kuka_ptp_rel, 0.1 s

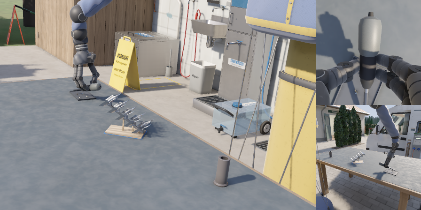R joints 69 70 -112 66 -53 25 73, 561 -780 71, -9 28 -96, 96 27 -1, 25, tips 0 -25 176, 15 22 178, -15 23 178. Torso joints 946. Base. Camera 1359 998 657, -54 -78 -32, -84 54 8

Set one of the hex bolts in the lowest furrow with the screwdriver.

GRIP(10.3)
